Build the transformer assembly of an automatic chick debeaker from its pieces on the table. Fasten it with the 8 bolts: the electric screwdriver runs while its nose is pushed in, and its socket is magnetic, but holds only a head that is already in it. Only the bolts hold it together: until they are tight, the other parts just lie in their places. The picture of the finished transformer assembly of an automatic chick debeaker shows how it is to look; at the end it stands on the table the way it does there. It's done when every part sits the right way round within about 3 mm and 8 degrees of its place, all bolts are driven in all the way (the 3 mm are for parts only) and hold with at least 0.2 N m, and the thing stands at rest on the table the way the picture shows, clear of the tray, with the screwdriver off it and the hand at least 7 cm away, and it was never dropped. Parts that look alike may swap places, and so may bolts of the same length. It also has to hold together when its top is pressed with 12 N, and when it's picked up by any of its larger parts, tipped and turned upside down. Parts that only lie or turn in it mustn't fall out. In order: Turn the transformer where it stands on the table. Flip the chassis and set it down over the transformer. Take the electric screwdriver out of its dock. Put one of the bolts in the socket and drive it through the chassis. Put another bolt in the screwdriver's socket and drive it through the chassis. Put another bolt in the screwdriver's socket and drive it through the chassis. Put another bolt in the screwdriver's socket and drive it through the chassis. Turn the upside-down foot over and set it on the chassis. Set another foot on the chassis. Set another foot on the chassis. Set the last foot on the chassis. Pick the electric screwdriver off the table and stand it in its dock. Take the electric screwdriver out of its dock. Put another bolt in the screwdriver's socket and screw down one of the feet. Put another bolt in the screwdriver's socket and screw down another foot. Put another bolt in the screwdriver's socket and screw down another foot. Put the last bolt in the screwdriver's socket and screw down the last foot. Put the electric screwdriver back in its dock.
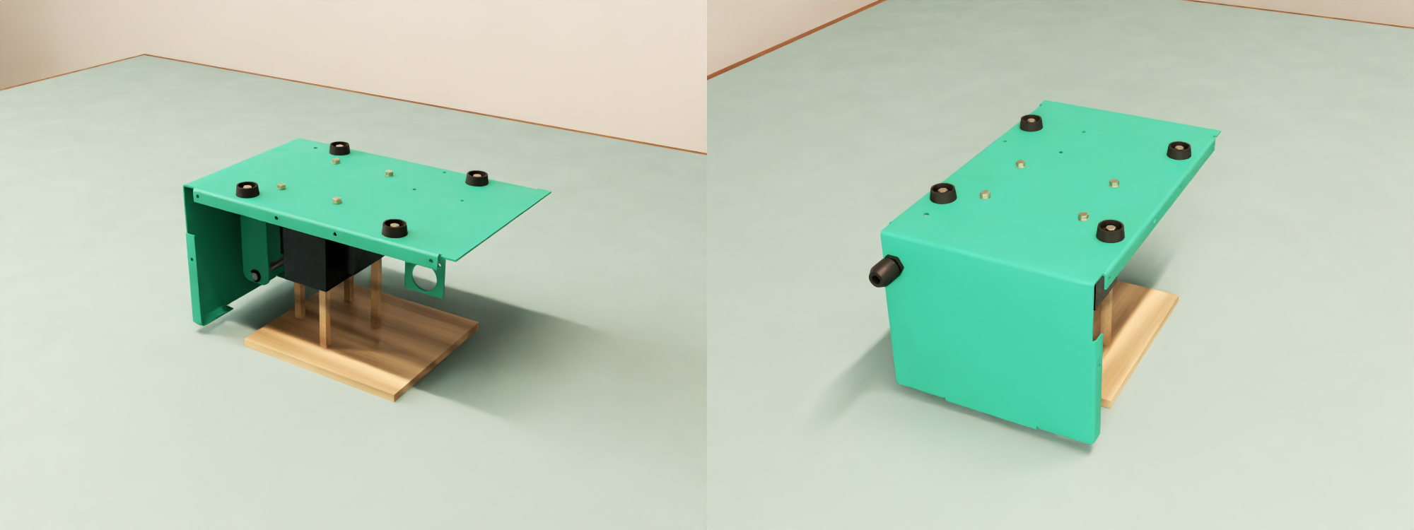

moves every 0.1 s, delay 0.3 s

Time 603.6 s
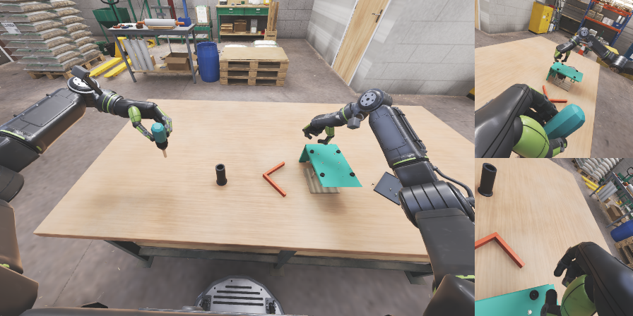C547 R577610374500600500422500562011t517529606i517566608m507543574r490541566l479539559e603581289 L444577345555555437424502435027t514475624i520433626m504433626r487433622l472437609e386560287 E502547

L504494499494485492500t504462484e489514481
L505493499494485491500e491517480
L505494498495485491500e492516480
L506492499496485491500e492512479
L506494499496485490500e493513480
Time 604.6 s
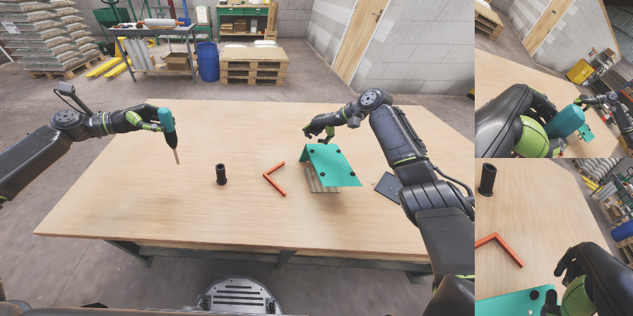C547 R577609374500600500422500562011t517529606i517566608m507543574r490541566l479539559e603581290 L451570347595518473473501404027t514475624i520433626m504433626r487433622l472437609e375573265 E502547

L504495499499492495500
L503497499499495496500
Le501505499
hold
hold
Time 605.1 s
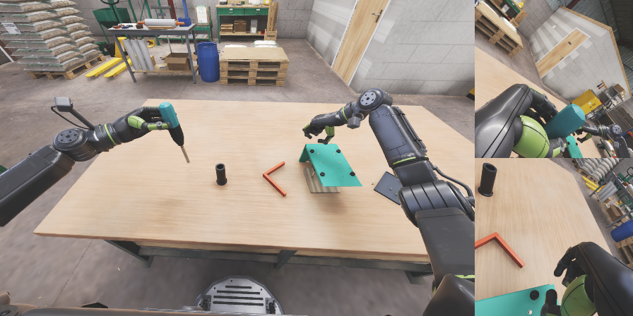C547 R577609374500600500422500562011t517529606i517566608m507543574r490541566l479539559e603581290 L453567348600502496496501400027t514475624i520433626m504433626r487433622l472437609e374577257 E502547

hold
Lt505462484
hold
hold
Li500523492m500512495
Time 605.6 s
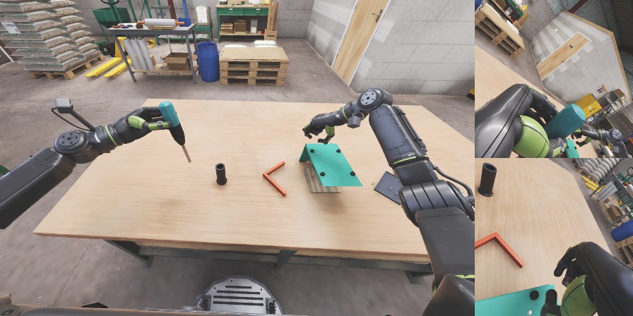C547 R577609374500600500422500562011t517529606i517566608m507543574r490541566l479539559e603581290 L453567348600500498498500400027t514475624i520433626m504433626r487433622l472437609e374578256 E502547

hold
hold
hold
Lm501512495
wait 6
Lt503462484
hold
hold
hold
hold
hold
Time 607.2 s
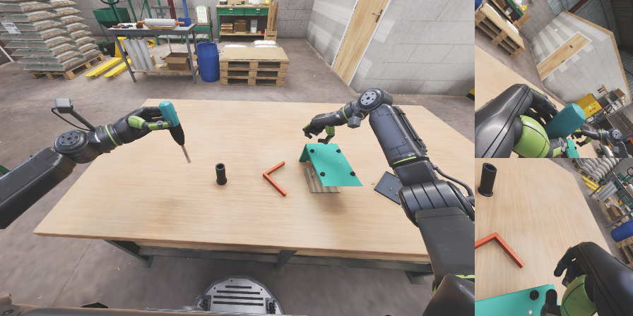C547 R577609374500600500422500562011t517529606i517566608m507543574r490541566l479539559e603581290 L453567348600500498498500400027t515475624i521433626m504433625r487434621l472437609e374578256 E502547

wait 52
Lr501506498
L502498499
L507497501501502500500
L515497503501505501500e509511515
L525498506502508503500
L533499508503510504500
L539501511503511504500
L541505511503511504500
L537513509503509504500r500505498
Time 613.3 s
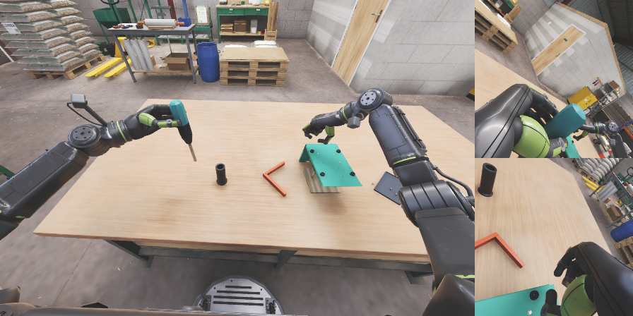C547 R577609374500600500422500562011t517529606i517566608m507543574r490541566l479539559e603581290 L461567350599503489489503401027t515475624i521433626m504433625r488434621l472437609e377582262 E502547

L530521507502506502500
L520524505501503501500
L512523503
L506519501
L502516500r501505499
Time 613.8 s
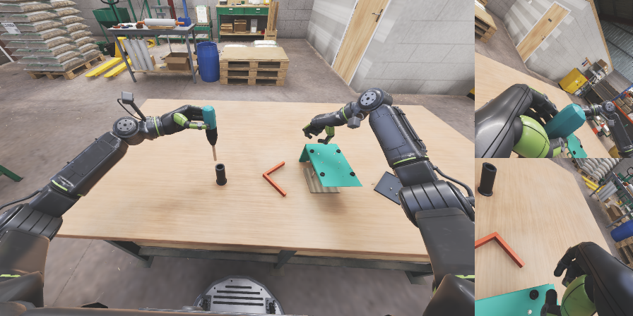C547 R577610374500600500422500562011t517529606i517566608m507543574r490541566l479539559e603581289 L480575355596510473472506404027t515475624i521433626m504433625r487434621l472437609e390589279 E502547

L500515499
L500517499
L500519499
L500521499
L499524499e506509497
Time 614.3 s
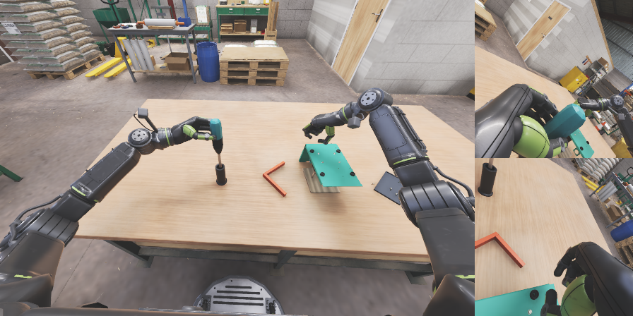C547 R577609374500600500422500562011t517529606i517566608m507543574r490541566l479539559e603581289 L483586356596510473472506404027t515475624i521433626m504433625r488434621l472437609e395595279 E502547

L500524499
L500521498
L500516498
L500511499
L500506499
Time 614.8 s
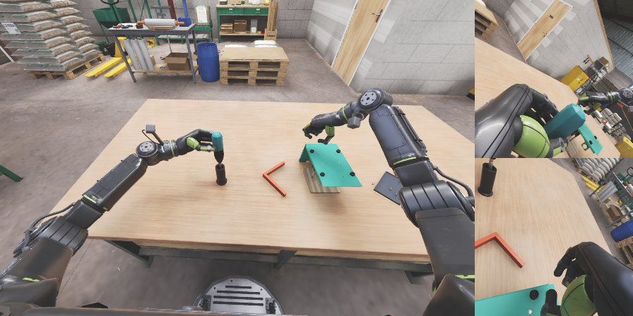C547 R577610374500600500422500562011t517529606i517566608m507543574r490541566l479539559e603581289 L483599356596510472472506404027t515475624i521433626m504433625r488434621l472437609e398601277 E502547

hold
hold
hold
Lt504461484
hold
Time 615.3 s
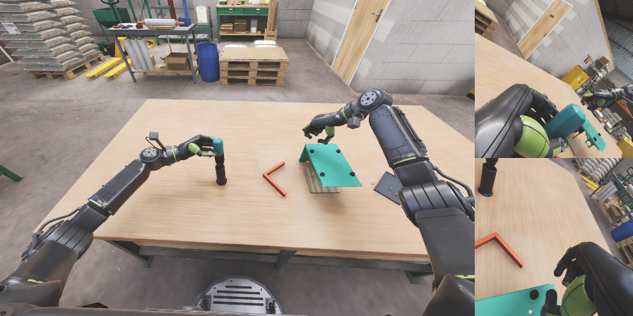C547 R577610374500600500422500562011t517529606i517566608m507543574r490541566l479539559e603581289 L483604356596510473472506404027t515475624i521433626m504433625r488434621l472437609e400604276 E502547

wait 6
L499499500
L498500500
L498502499
L499504499
L500504499
L500503499
L500504499
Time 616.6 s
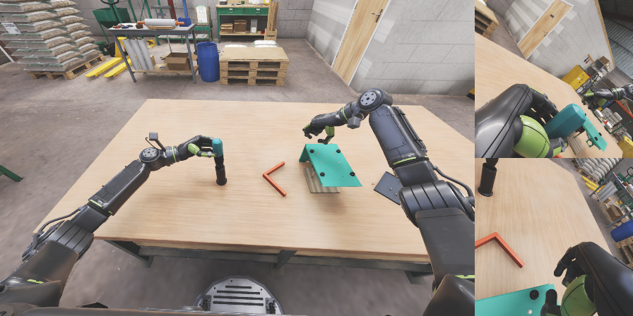C547 R577610374500600500422500562011t517529606i517566608m507543574r490541566l479539559e603581289 L482605356596510473472506404027t515475624i521433626m504433625r488434621l472437609e401604276 E502547

L500504499
L500503498
L500501498
hold
hold
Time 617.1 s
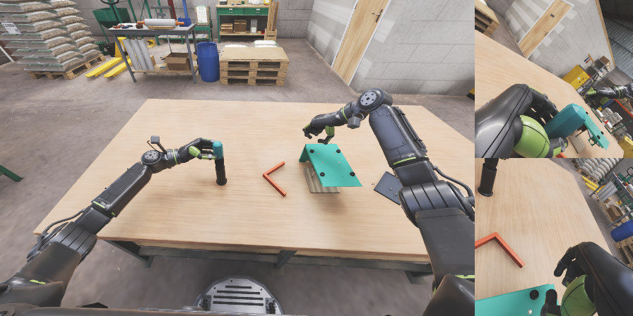C547 R577610374500600500422500562011t517529606i517566608m507543574r490541566l479539559e603581289 L482608356596510473472506404027t515475624i521433626m504433625r488434621l472437609e402605276 E502547

L500498499
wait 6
L500499499t502473492i499515496m501508497r500503499
Lt500494499i500504499m500502499r500501500
Lt500501500i500499500m500499500r500498500l500498500
Lt500503500i500496500m500496500r500496500l500496500
Lt500506499i500493500m500493500r500494500l500491500
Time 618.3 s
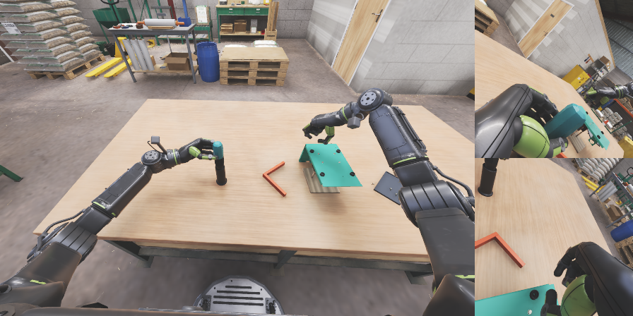C547 R577610374500600500422500562011t517529606i517566608m507543574r490541566l479539559e603581290 L482609356596510473472506404028t516475624i521433626m504433625r488434621l472437609e402606276 E502547

Lt500517499i500481499m500481500r500483500l498479501
Lt500519500i500481500m500482500r500484501l500479500
Lt500513500i500487499r500485500
Lt500504500i500496500l502495499
hold
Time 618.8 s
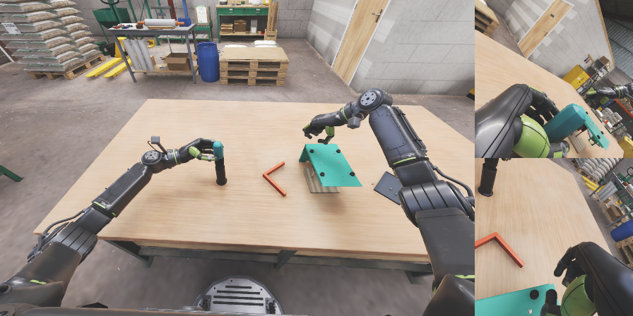C547 R577610374500600500422500562011t517529606i517566608m507543574r490541566l479539559e603581290 L482609356596510473472506404046t515484624i521423626m504423626r488425622l471426610e402606276 E502547

Ll501499500
Ll500498500
Ll500497499
hold
hold
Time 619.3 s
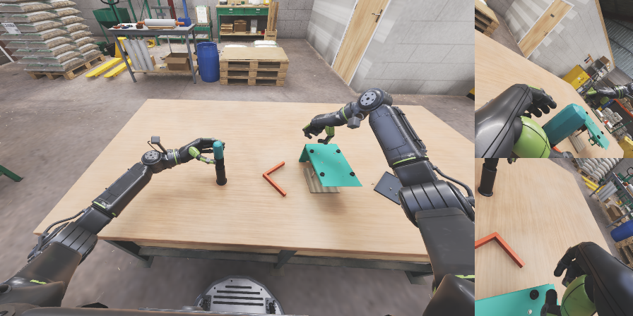C547 R577610374500600500422500562011t517529606i517566608m507543574r490541566l479539559e603581290 L482609356596510473472506404070t515496624i521410626m504411625r488410622l473411609e402606276 E502547

hold
L499499499
L498499499
L495498500
L491496501
L486493503
L481489505
L477486506
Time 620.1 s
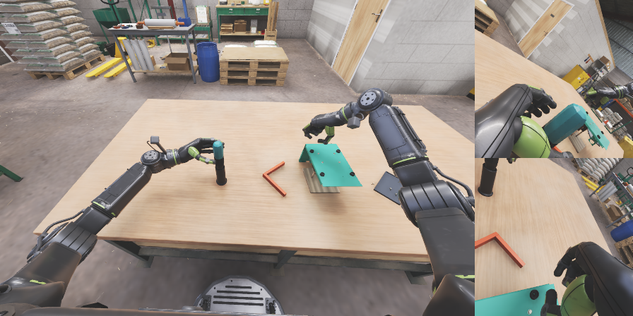C547 R577610374500600500422500562011t517529606i517566608m507543574r490541566l479539559e603581290 L481609356596510473472506404070t515496624i521410626m504411625r488410622l473410609e402605276 E502547

L473483507
L472482507
L475483506
L480486505
L487489503
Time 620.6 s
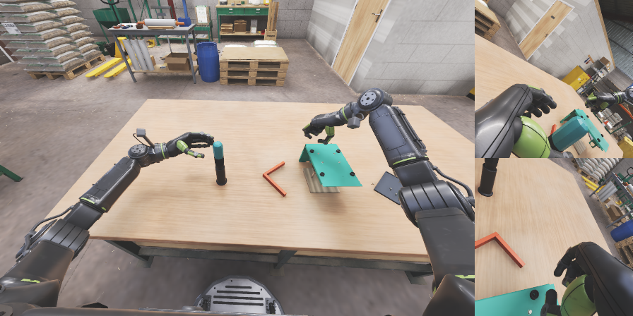C547 R577610374500600500422500562011t517529606i517566608m507543574r490541566l479539559e603581290 L470603360596510473472506404070t515496624i521411626m504411625r488410622l473410609e398602277 E502547

L492493501
L496496500
hold
hold
hold
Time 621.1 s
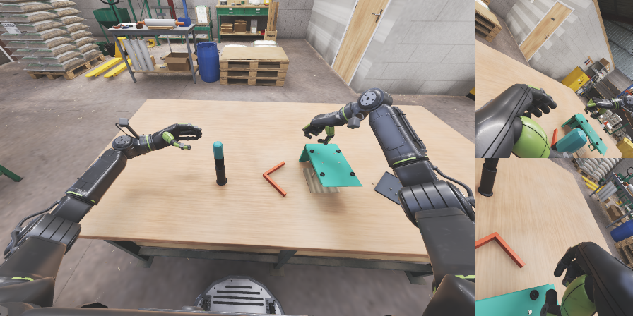C547 R577610374500600500422500562011t517529606i517566608m507543574r490541566l479539559e603581290 L461596362596510473472506404070t515496624i521410626m504411625r488410622l473410609e396598278 E502547

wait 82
B500504500
B500515500
B500527500
B500531501
B500525501
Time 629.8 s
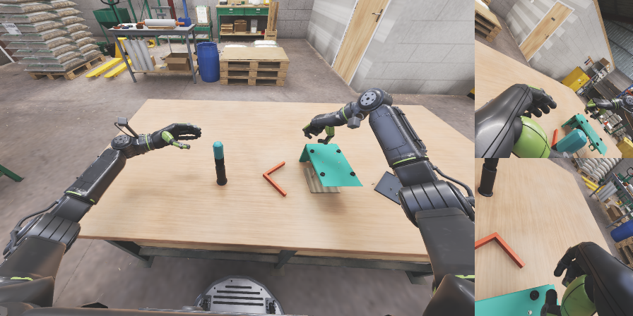C547 R577610374500600500422500562011t517529606i517566608m507543574r490541566l479539559e602581290 L460596362596511473472506404070t515496624i521410626m504411625r488410622l473410609e395597278 E502547

hold
hold
hold
hold
hold
